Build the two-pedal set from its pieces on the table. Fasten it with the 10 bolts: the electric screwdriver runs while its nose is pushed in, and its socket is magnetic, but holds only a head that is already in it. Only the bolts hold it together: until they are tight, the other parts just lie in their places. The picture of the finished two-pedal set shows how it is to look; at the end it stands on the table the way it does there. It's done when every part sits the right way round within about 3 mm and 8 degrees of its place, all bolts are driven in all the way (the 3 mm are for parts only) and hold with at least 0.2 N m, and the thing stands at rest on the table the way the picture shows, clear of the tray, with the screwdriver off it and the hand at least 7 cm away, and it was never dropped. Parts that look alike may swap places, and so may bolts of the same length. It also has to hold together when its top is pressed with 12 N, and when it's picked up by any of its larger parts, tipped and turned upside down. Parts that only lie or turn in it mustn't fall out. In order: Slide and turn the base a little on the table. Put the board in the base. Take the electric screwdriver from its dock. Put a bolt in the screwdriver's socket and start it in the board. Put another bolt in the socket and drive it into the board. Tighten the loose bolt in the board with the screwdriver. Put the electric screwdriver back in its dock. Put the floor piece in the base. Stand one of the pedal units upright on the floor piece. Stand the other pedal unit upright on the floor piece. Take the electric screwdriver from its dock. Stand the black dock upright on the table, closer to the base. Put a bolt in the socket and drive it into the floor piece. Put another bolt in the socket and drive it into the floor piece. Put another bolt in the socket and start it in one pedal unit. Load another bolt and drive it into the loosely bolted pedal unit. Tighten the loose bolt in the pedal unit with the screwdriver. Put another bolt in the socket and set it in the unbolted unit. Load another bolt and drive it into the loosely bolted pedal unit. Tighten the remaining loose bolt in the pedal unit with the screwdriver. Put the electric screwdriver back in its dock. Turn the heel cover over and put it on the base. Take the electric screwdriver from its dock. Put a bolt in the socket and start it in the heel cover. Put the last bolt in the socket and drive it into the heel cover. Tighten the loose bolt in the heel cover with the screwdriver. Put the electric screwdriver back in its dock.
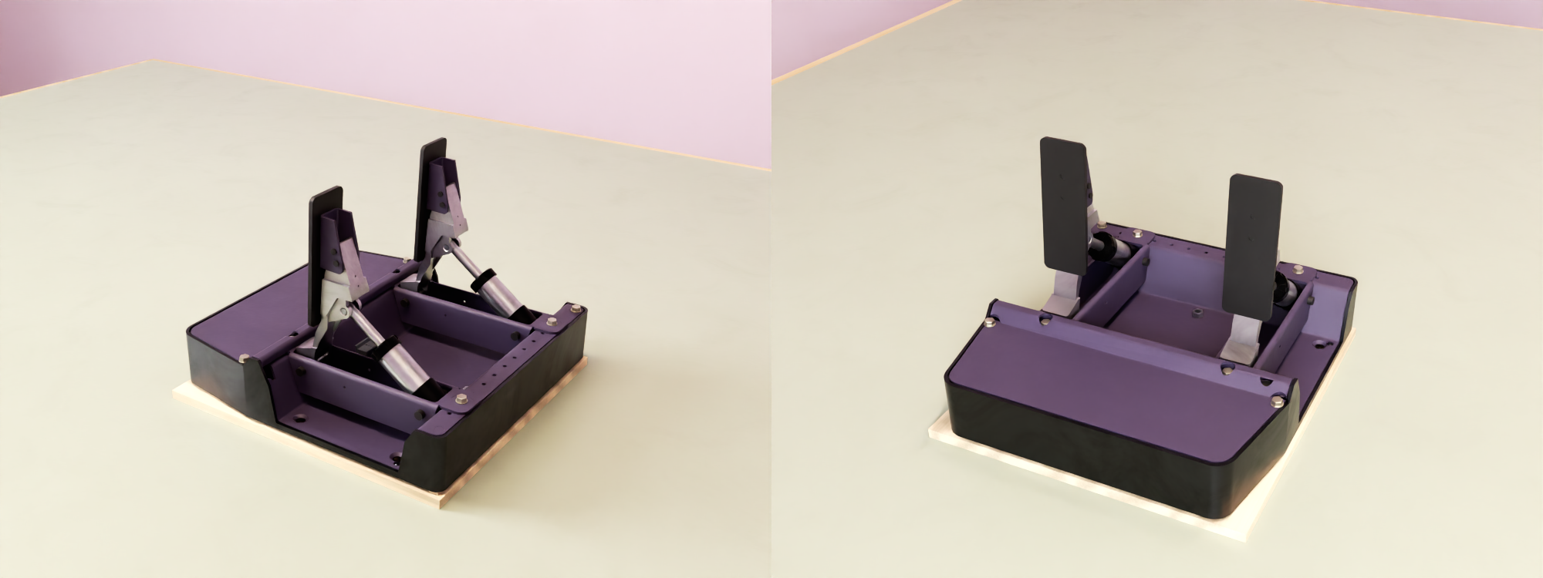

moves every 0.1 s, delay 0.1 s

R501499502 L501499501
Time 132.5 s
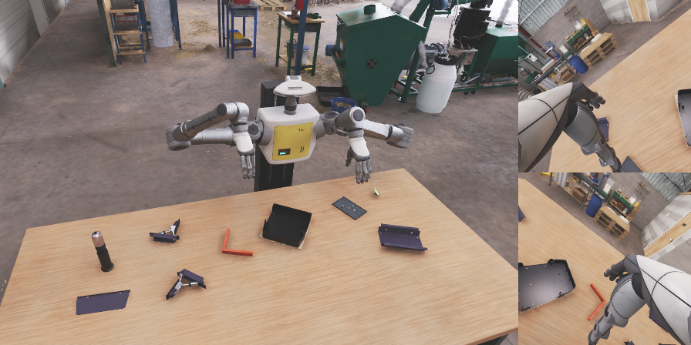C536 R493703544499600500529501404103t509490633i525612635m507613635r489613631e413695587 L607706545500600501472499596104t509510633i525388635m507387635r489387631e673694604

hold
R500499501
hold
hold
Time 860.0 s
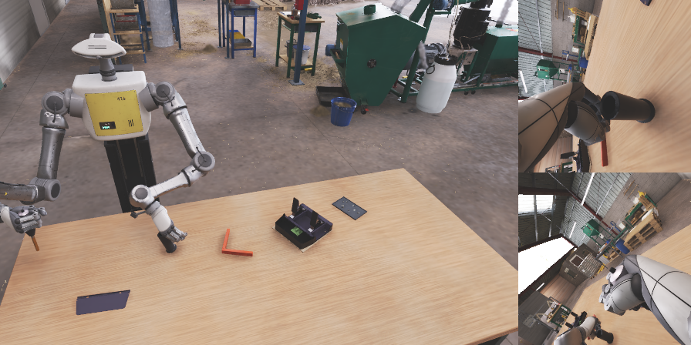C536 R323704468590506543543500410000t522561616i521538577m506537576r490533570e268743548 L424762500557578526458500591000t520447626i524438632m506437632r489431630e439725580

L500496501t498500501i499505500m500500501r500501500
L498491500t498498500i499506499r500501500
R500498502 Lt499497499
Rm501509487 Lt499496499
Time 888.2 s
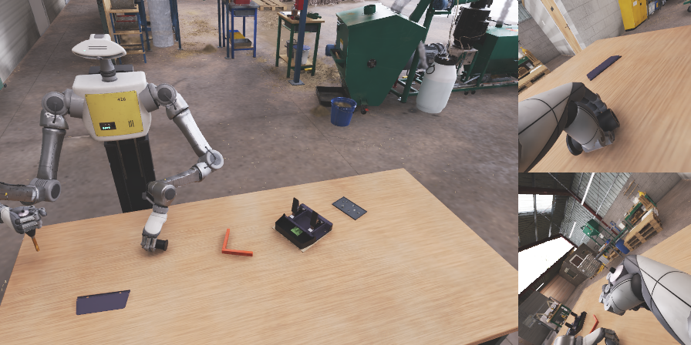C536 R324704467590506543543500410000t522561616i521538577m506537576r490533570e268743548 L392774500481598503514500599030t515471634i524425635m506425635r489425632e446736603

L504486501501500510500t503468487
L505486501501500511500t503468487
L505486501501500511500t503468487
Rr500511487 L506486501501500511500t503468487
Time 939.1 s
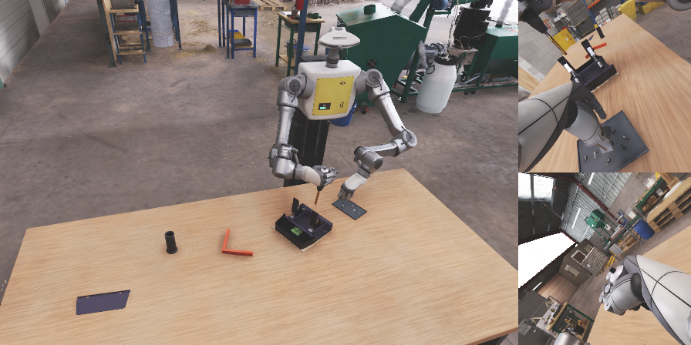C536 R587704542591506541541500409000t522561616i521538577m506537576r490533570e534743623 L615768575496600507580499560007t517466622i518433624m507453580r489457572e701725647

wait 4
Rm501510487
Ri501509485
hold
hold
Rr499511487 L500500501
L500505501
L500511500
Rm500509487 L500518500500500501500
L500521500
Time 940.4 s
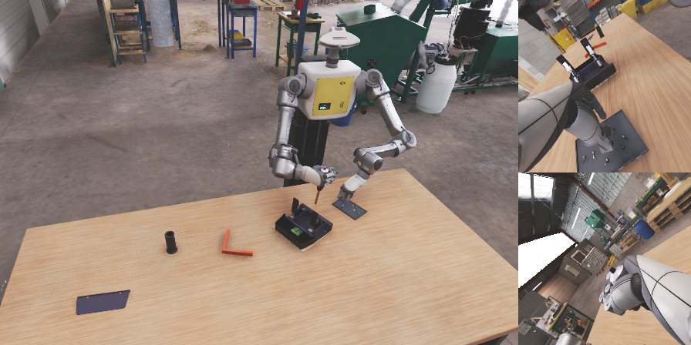C536 R587704542591506541541500409000t522561616i521538577m506537576r490533570e534743623 L615771575496600507580499560007t517466622i518433624m507453580r489457572e700726648

L501517501
L501509501
hold
L501500502
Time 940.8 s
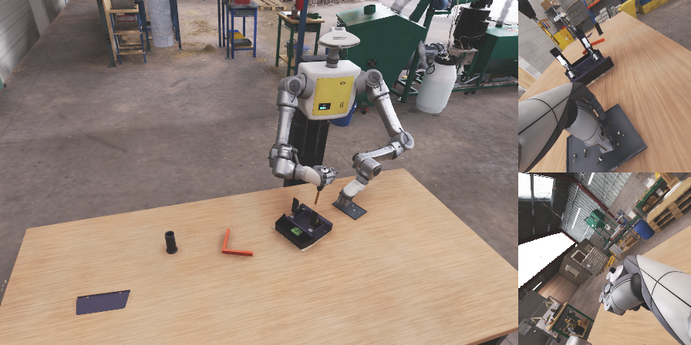C536 R587704542591506541541500409000t522561616i521538577m506537576r490533570e534743623 L615778575495600507580500560007t517466622i518433624m507453580r489457572e699728649

hold
hold
Rm499509487
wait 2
L501500501
L501502502
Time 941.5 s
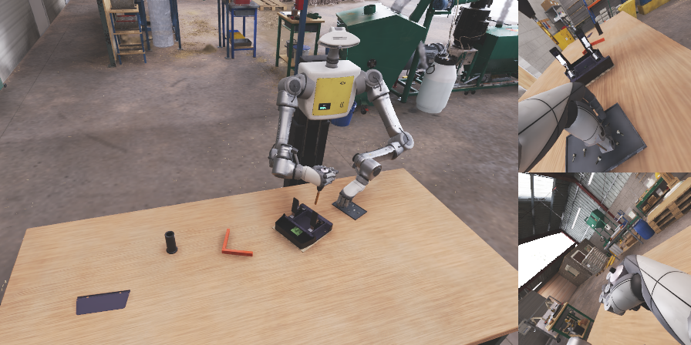C536 R587704542591506541541500409000t522561616i521538577m506537576r490533570e534743623 L615778575495600507580500560007t517466622i518433624m507453580r489457572e699728649

L501503502499500500500
L501504502
Rm500509487
L500500501
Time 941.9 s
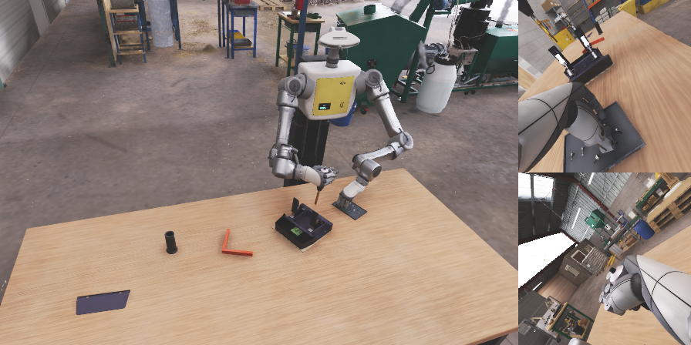C536 R587704542591506541541500409000t522561616i521538577m506537576r490533570e534743623 L615780575495600506580500560007t517466622i518433624m507453580r489457572e699729650

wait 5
Rr500511486
Rm501509487
L501500501
Rr500511487 Lt500499500
hold
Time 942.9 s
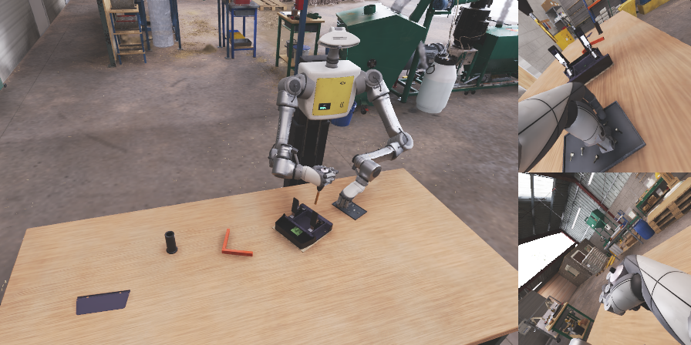C536 R587704542591506541541500409000t522561616i521538577m506537576r490533570e534743623 L615780575495600506580500560007t517466622i518433623m507453580r489457572e699729650

L500499502t500496499i500503499m500500499r500500499
Lt501494498i501506498m500500497r500500497
Lt500492497i501508497m500500496r500500497
Rm500510487 Lt500495499i501505499m500500496r500500497
Lt500496499i501504499m500500497r500500497
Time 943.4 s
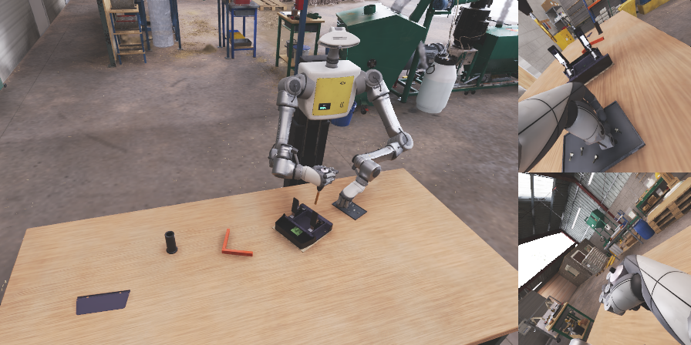C536 R587704542591506541541500409000t522561616i521538577m506537576r491533570e534743623 L615780575495600506580500560000t518460621i519438622m507454577r490457569e699729650

Lt500497500i501503500m500500497r500500497
Rr499511487 L501500501t500496499i500504499m500500497r500500497
Lt500497500m500500497r500500497
Lt500496500i500504499m500500497r500499497
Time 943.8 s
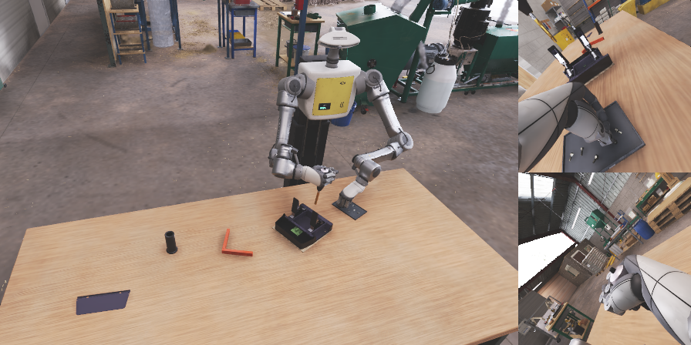C536 R587704542591506541541500409000t522561616i521538577m506537576r490533570e534743623 L615780575495600506580500560000t519456620i520442621m507454572r490457565e699729650

Rm499509487 Lt500496499m500500497r500499497
Lt500495499i501504499m500499498
L500499501t500495499i501504499m500499498r500499498
Lt500495498m500498499
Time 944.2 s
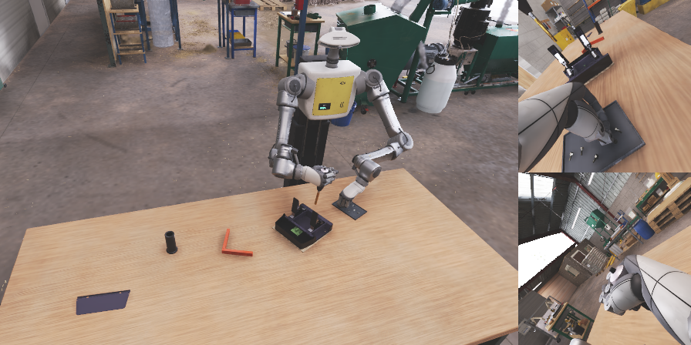C536 R587704542591506541541500409000t522561616i521538577m506537576r490533570e534743623 L615780575495600506580500560000t519456621i520443622m507453569r489456562e699729650

Ri500509484 L500500501t500495498i500506498r499498499
Lt500494498m500499499
Lt500494498
Lt500494498i501505498
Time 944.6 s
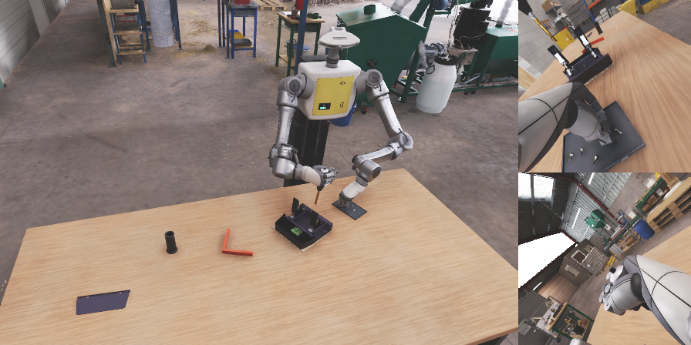C536 R587704542591506541541500409000t522561616i521538577m506537576r490533570e534743623 L615780575495600506580500560000t519456622i520444622m507451568r489453560e699729650

Rm500510487 Lt500494497
Lt500494497e496504501
Lt501494497
L501499502t501494498
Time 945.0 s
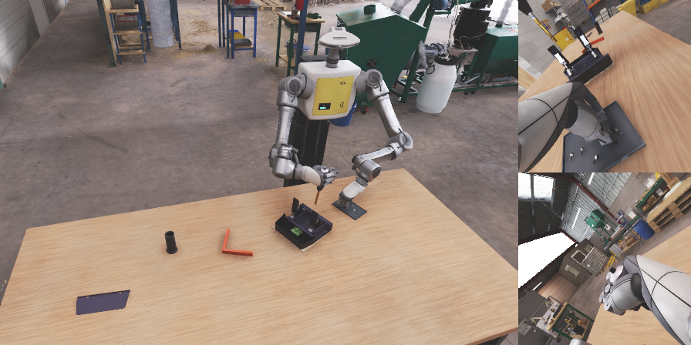C536 R587704542591506541541500409000t522561616i521538577m506537576r490533570e534743623 L615780575495600506580500560000t519456622i520444622m507451567r489453560e698730650

L501496502t500495498i500504498
L501492501t500495498
Rm501509487 L500489501
Ri501509485 L500490501t500496498
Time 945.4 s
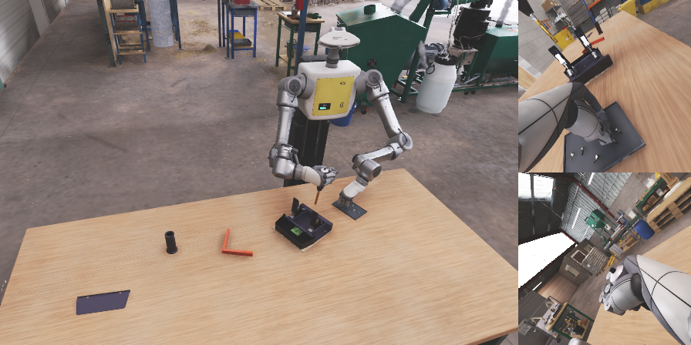C536 R587704542591506541541500409000t522561616i521538577m506537576r490533570e534743623 L615778575495600506580500560000t519456622i520444623m507451567r489453560e699730650

Rr500511488 L500494501t500496498
Lt500496498i500503498
Lm500500501
hold
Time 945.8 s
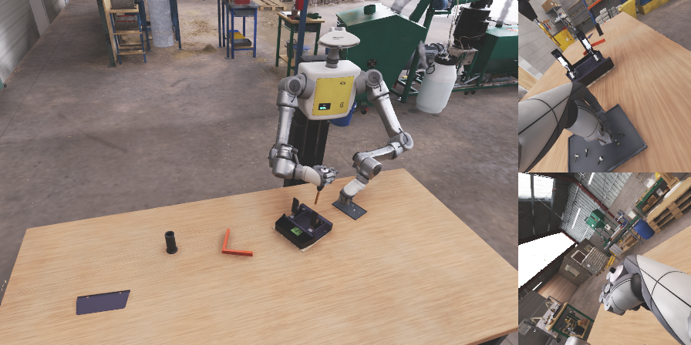C536 R587704542591506541541500409000t522561616i521538577m506537576r490533570e534743623 L615777575495600506580500560000t519456622i520444622m507451567r489453560e699729650

hold
hold
Rm500509487
Lt500496499
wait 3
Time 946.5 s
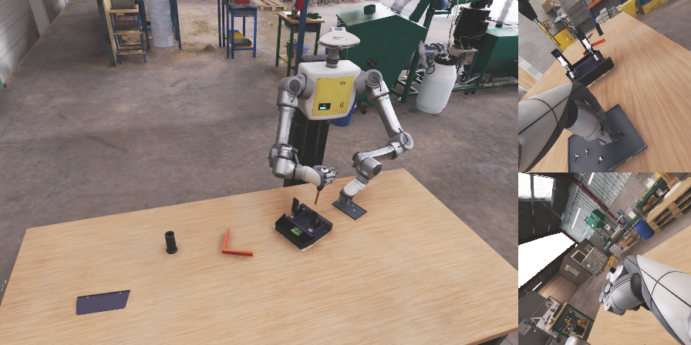C536 R587704542591506541541500409000t522561616i521538577m506537576r490533570e534743623 L615777575495600506580500560000t519455622i520443623m507451568r489453560e699729650

L501496501
L501492501499500499500
Rm499509486 L500489500496500497500
L499487499493500496500i501504498
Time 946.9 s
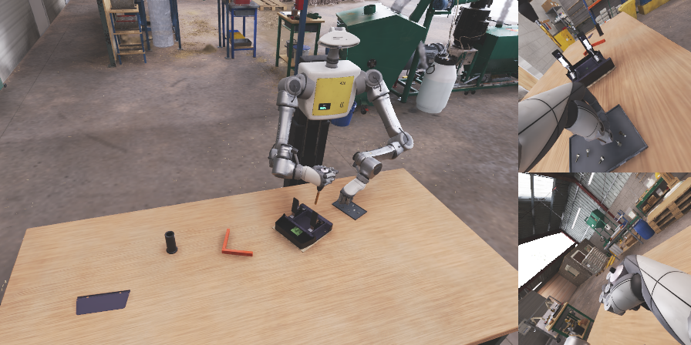C536 R587704542591506541541500409000t522561616i521538577m506537576r490533570e534743623 L615775575496600506580500560000t519455622i520443623m507451568r489453560e699729649

Rr499511487 L498486498489501494500
L499487497487501492500
L499488497485501490500
L499488496484501490500
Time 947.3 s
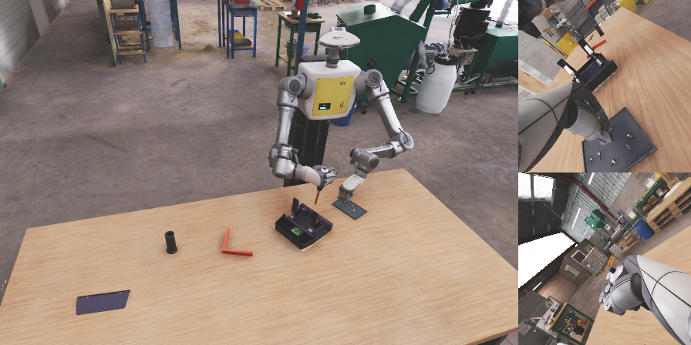C536 R587704542591506541541500409000t522561616i521538577m506537576r490533570e534743623 L615770573504600492581502559000t519455622i520443623m507451568r489453560e699729649

L499488497484501490500
Rm500510487 L498487497484501490500
L498488496485501490500
L498488495485501490500
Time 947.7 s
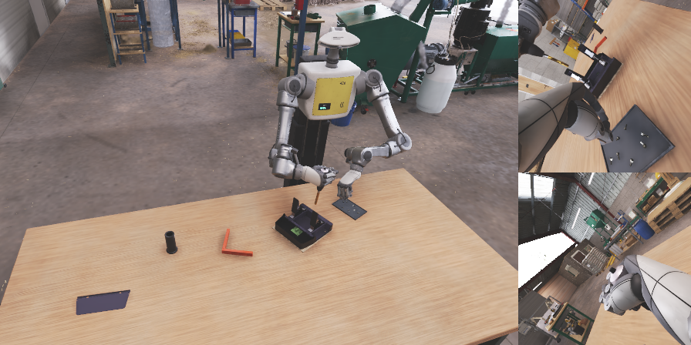C536 R587704542591506541541500409000t522561616i521538577m506537576r490533570e534743623 L615765570517594469582504557000t519455622i520443623m507451568r489453560e697731651

L498488496484501490500
R501498502 L498488497484501490500
R505497504500499501500 L498489497485501490500
R510495507500497500500i500509485 L499489496485501489500
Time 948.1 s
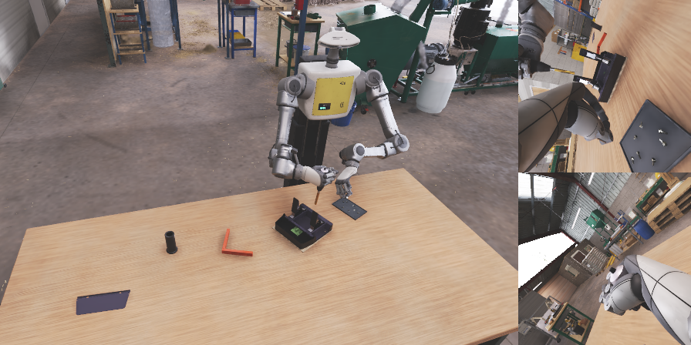C536 R587704542591506541541500409000t522561616i521538577m506537576r490533570e534743623 L614759566529579446584506555000t519455622i520443623m507451568r489453560e694734651

R519491511500494500500 L499490496485501489500
R528488516500492500500 L500490495485500489500
R535486521500490499500 L500490495485501490500
R539485525500488499500 L499489495484501490500
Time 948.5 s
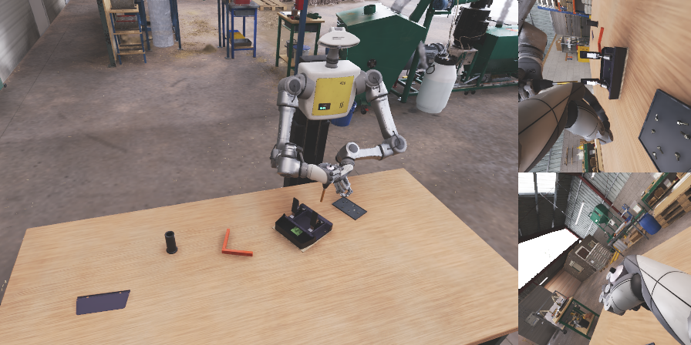C536 R594701545588505548548500412000t522561616i521538577m506537576r490533570e537743622 L614755564538563432585505553000t519455622i520443623m507451568r489453560e692735651

R543482527500487499500m501509487 L499490495484501489500e497499497
R544482526499487499500e514492490 L499490495485501489500
R543483525500487499500 L500491495487501490500
R541484524500487499500e510489487 L500493496489501491500
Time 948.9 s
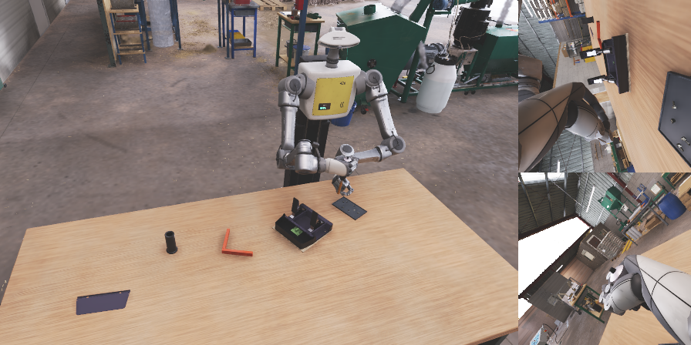C536 R612695556578502563563499422000t522561616i521538577m506537576r490533570e544741619 L613750561545540420586505551000t519455622i520443623m507451568r489453560e690735651

R538485522500489499500r500511487e505488487 L500495498491501494500
R532487520500491499500 L500495499494501496500
R523489515500493499500
R514492510500496500500
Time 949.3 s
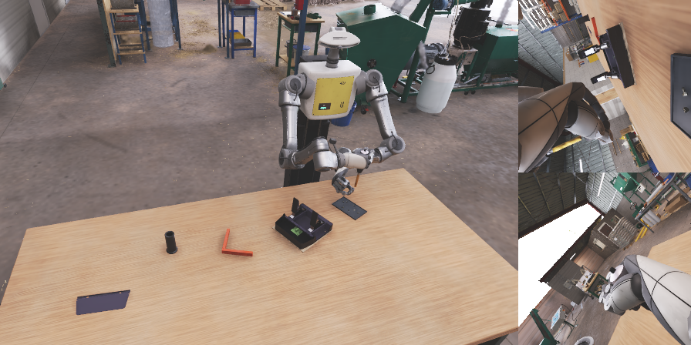C536 R629688565565499576576498435000t522561616i521538577m506537576r490533570e549736614 L613747559547524415587503549000t519455622i520443623m507451568r489453560e690734650

R507496505m500510487
L500499501
R500498501499500500500
hold
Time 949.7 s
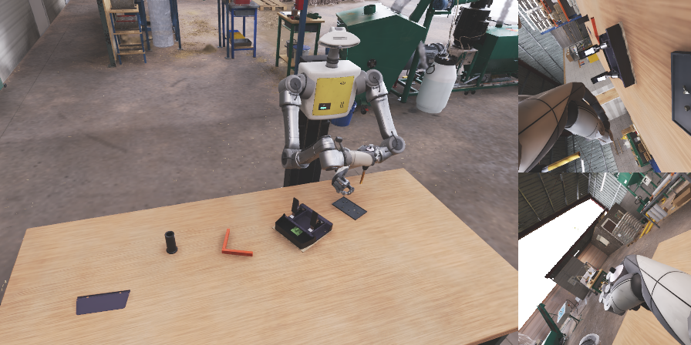C536 R631687567563499578578498437000t522561616i521538577m506537576r490533570e550736614 L613747559547524415587503549000t519455622i520443623m507451568r489453560e690734650

hold
hold
Ri501509485
hold
hold
Rm499509487
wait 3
Lt501496498
hold
hold
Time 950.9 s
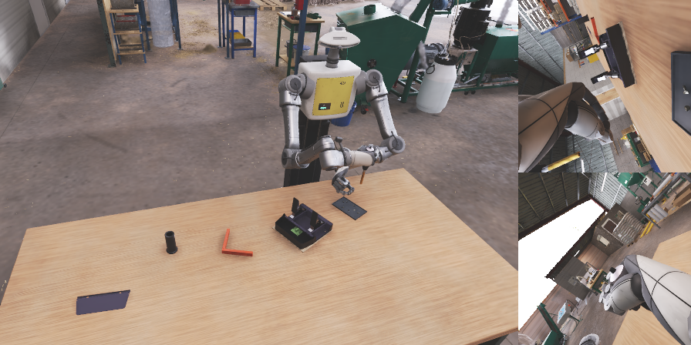C536 R631687566563499578578497437000t522561616i521538577m506537576r490533570e550736613 L613747559547524415587503549000t519455622i520443622m507451568r489453560e690734650

hold
Rm500509487
hold
hold
hold
hold
Rr499511487
hold
hold
hold
hold
hold
Rm501510487
hold
hold
hold
hold
hold
Rm500509487
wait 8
Rm499509487
hold
R500499502r500511488
R498501503i501509484 L500499501
R495504504 L500499501499500500500t501496499
R491509507499501500500
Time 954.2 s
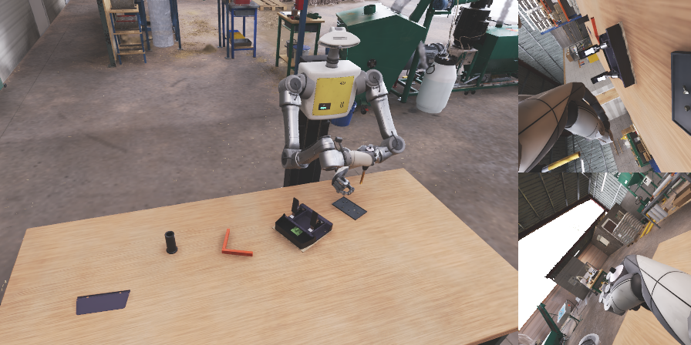C536 R631688567563499578578498437000t522561616i521538577m506537576r490533570e549737614 L613747559547524415587503549000t519455622i520443622m507451568r489453560e690734650

R487514510499502500500 L500500501
R486518511499502501500
R487520510m500510487
R490518507499501500500
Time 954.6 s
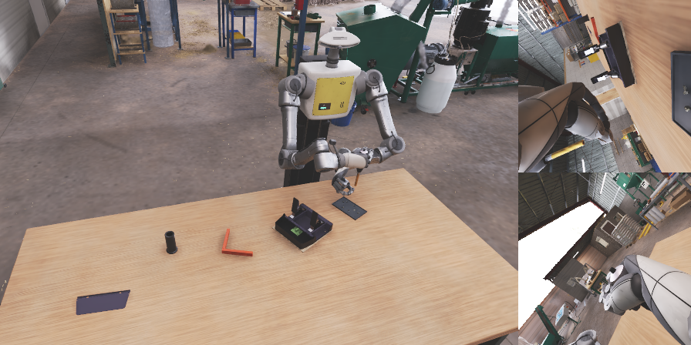C536 R626694570565499576576497435000t522561616i521538577m506537576r490533570e546741619 L613747559547524415587503549000t519455622i520443623m507451568r489453560e690735650

R493515504499501500500
R497510503
R500505502
R501501502
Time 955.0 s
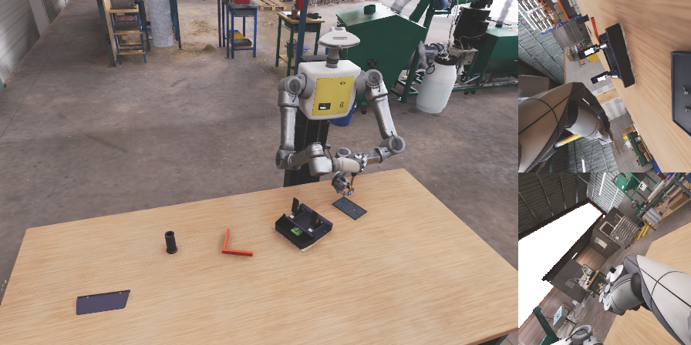C536 R623701572566499575575497434000t522561616i521538577m506537576r490533570e544745624 L613747559547524415587503549000t519455622i520443623m507451568r489453560e690735650

hold
hold
hold
Ri500509485m501509487r499511488
hold
hold
hold
hold
hold
hold
Rm500509487r499511487
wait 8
Ri501509484
hold
L500496501
Rm499509487 L500493501
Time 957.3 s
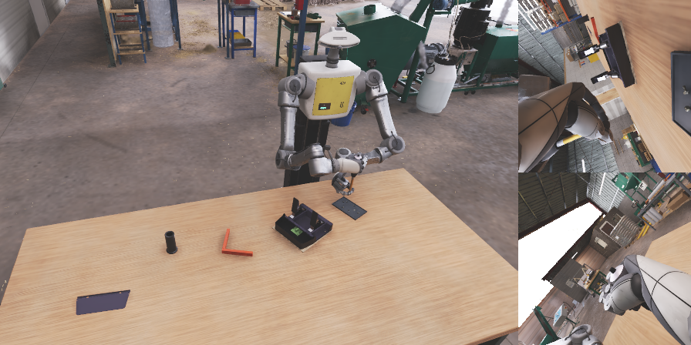C536 R623701572566499575575497434000t522561616i521538577m506537576r490533570e544745624 L613747559547524415587503549000t519455622i520443623m507451568r489453560e690735650

L499492501
Rr500511488 L499492502
L499494502
hold
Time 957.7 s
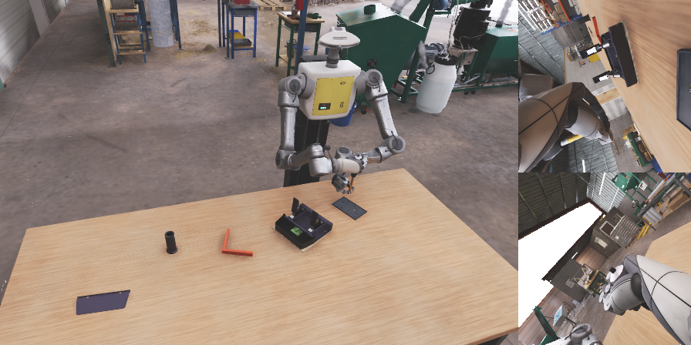C536 R623701572566499575575497434000t522561616i521538577m505537576r490533570e544745624 L613745559547524415587503549000t519455622i520443623m507451568r489453560e690734650

hold
Rm500509487 L501499501
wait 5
Ri501509485 L501498501
hold
Rm501510487
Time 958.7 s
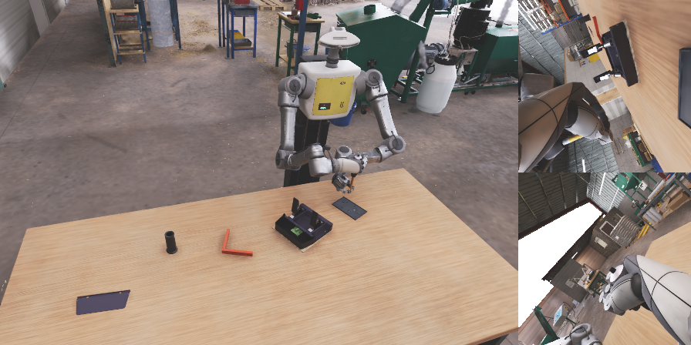C536 R623701572566499575575497434000t522561616i521538577m506537576r490533570e544745624 L613744559547524415587503549000t519455622i520443623m507451568r489453560e690734649

L500499501
hold
Rr499511487
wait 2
Rm500509487
hold
L500498501t501497498
Lt501497498
L500497502t501496498
L500497502500497500500
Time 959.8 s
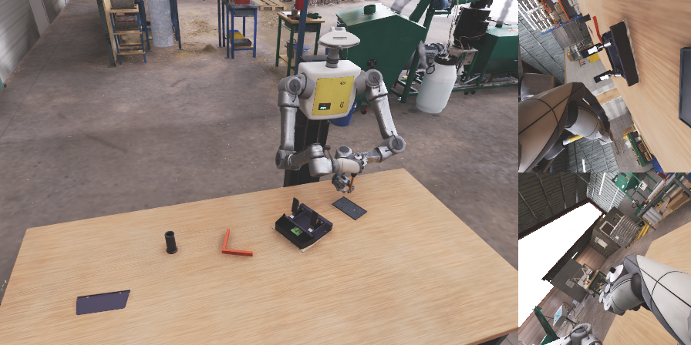C536 R623701572566499575575497434000t522561616i521538577m506537576r490533570e544745624 L613744558547524415587503549000t519455622i520443622m507451568r489453560e690734649

L500497501500491500500
L499498500500491500500
Rm499509487 L500499501500501500500
L502499502499511500500
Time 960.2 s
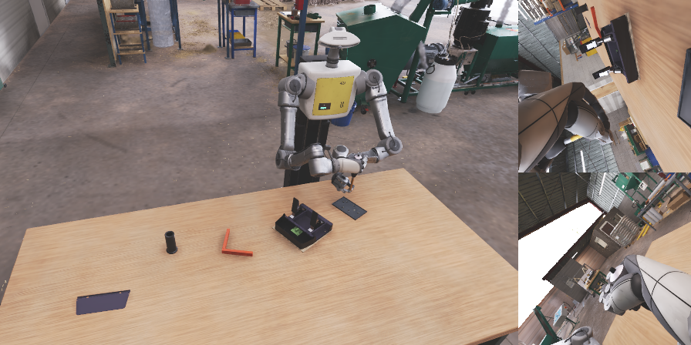C536 R623701572566499575575497434000t522561616i521538577m506537576r490533570e544745624 L613743559554524419583503556000t519455622i520443622m507451568r489453560e685735649

L504499502499516500500
L503498502500512500500
Ri500509485 L500498501500500500500e501496497
L498498501500492500500
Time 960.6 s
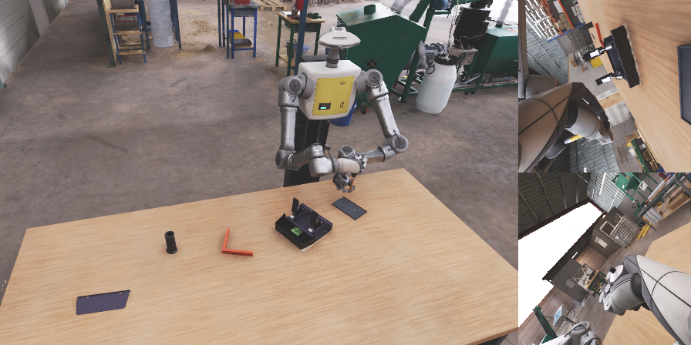C536 R623701572566500575575497434000t522561616i521538577m506537576r490533570e544745624 L613743559540523411591503542000t519455622i520443623m507451568r489453560e694732650

L498499501500493500500
Rm500510487r500511488
hold
Lt502496499
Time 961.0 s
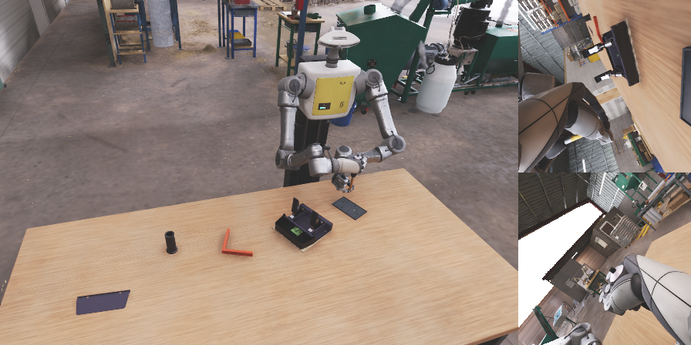C536 R623701572566500575575497434000t522561616i521538577m506537576r490533570e543745624 L613743559547523415587503549000t519455622i520443623m507451568r489453560e690733649

Lt502496499
Lt502496498
Lt502497498r500500501
Rm501509487 L500501501t501497499
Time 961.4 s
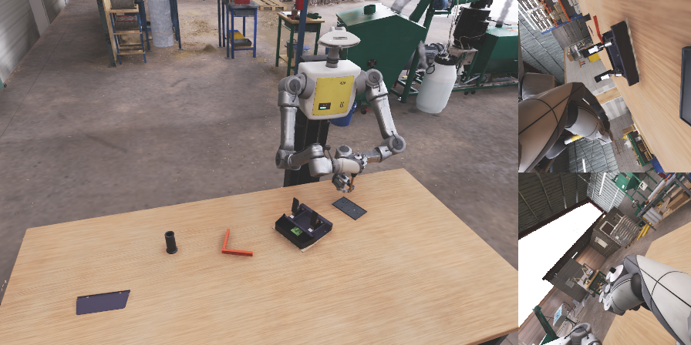C536 R623701572566500575575497434000t522561616i521538577m506537576r490533570e544745624 L613743559547523415587503549000t519455622i520443623m507451568r489453561e690733649

L500503502t501497499i500504499m500500501
L501504502t501497499
L501504501t502497499r500501501
L500504501t502496499m500501501
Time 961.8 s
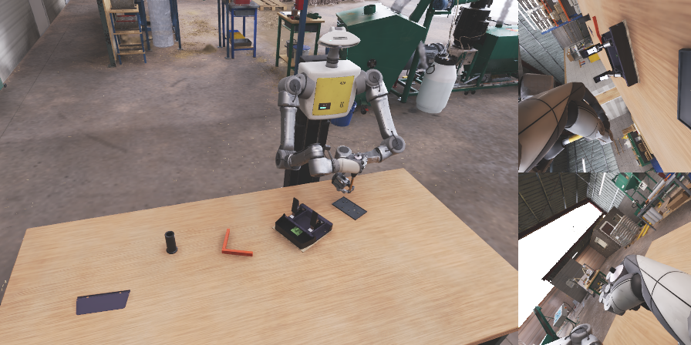C536 R623701572566499575575497434000t522561616i521538577m506537576r490533570e544745624 L613745559547523415587503549000t519455622i520444623m507451569r489453561e690734650

Ri501509485 L500504501t500496499
hold
L500498501m500500501
Rm500509487
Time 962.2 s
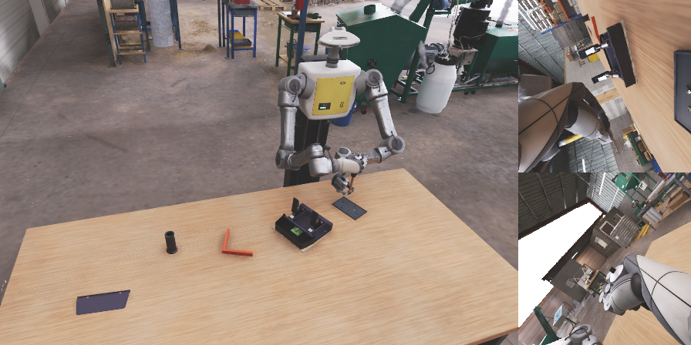C536 R623701572566499575575497434000t522561616i521538577m506537576r491533570e544745624 L613746559547523415587503549000t519454622i520444623m507452570r489454562e689734650

hold
hold
Rr499511488
hold
hold
hold
Rm499509487
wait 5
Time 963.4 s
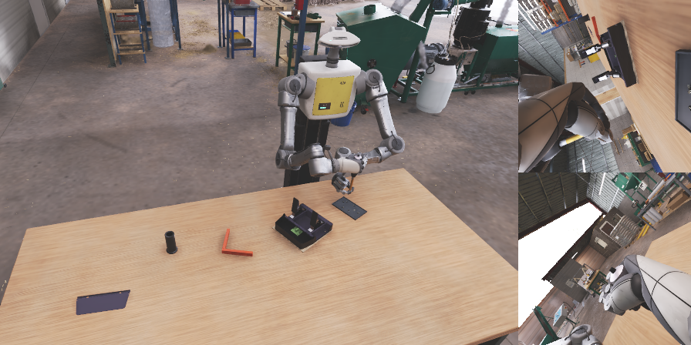C536 R623701572566499575575497434000t522561616i521538577m506537576r490533570e543745624 L613746559547523415587503549000t519454622i520444623m507452570r489454562e689734650

hold
Rm500510487
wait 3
R500497502 L500499502
R500495501 L499499503
R498492497499501500500m501509487 L498499506
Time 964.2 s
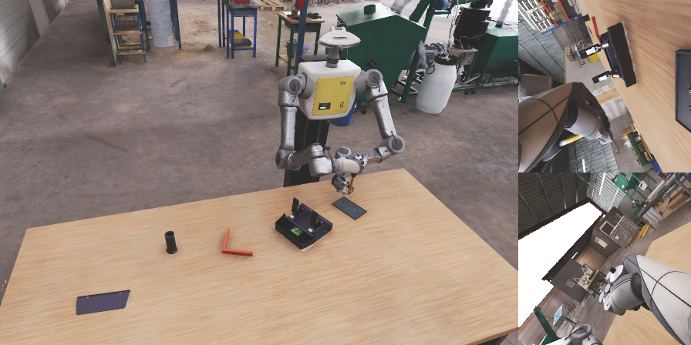C536 R623701572566499575575497434000t522561616i521538577m506537576r490533570e543745624 L613746559547523415587503549000t519454622i520444623m507452570r489454562e689734650

R494491492499503501500 L497498508
R487492483499507501500 L496497509501500501500
R480493474498511501500 L495497509502499502500
R474495466498514500500 L496499509504498504500t500498499i500502499m500500502r501501502
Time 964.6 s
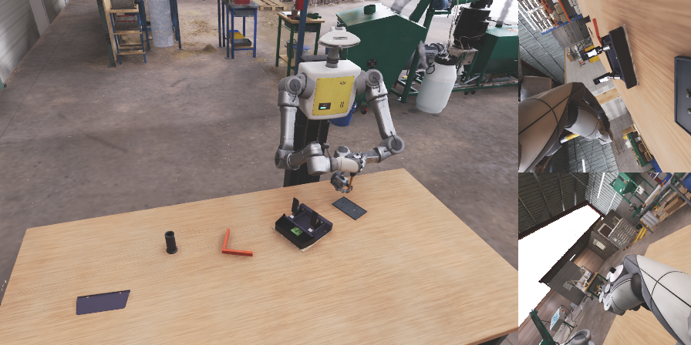C536 R620698568569500572572497431000t522561616i521538577m506537576r490533570e542743623 L612745561547524415587504549000t519454622i520444623m507452570r489454562e689735651

R470496461499515500500 L498501508506497507500t500502500i500498500m500499504r501502505
R469497460499516501500 L501503506508496510500t499507500i499494500m500500505r500501506
R469497459499517501500m500509487 L501505505510495512500t499507500i499493500m500503506r500501506
R470497459499518500500e494496495 L502507504512495513500m499502505r500500505
